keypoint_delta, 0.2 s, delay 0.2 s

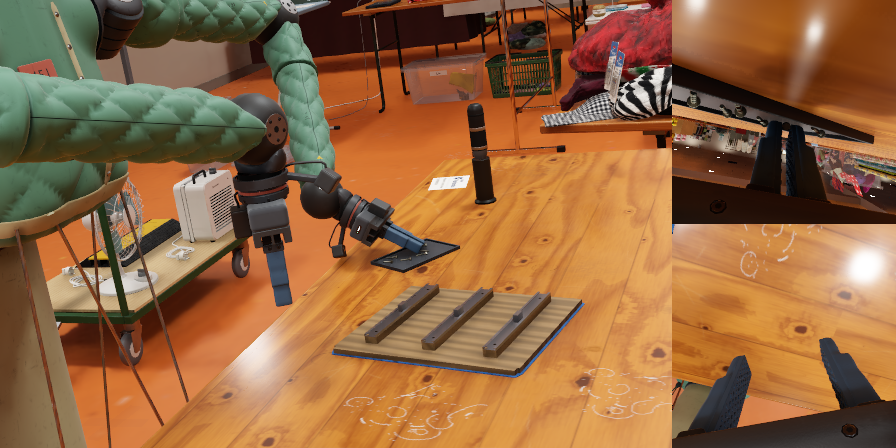R -139 434 1208, 0 100 -1, 13 -1 -99, 60. L 62 617 1845, 81 51 -29, 34 0 94, 6. Camera 635, -4 29 96, 99 15 0

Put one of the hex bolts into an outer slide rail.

R500500500 L500482500498500494502500506
